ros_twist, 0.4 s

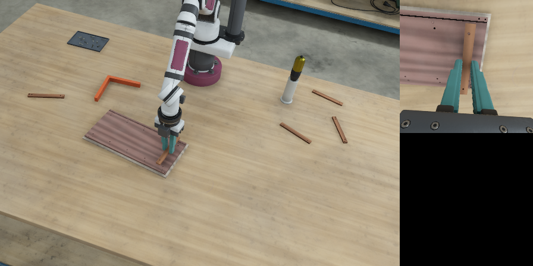R 456 36 812, -2 0 -100, 17 99 -1, 14. Camera 1196 291 1781, -65 -14 -75, -31 95 9

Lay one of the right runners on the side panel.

twist: {linear: {x: 0.003, y: 0.011, z: -0.026}, angular: {x: 0.01, y: -0.01, z: 0.04}}
gripper: {position: 0.004}
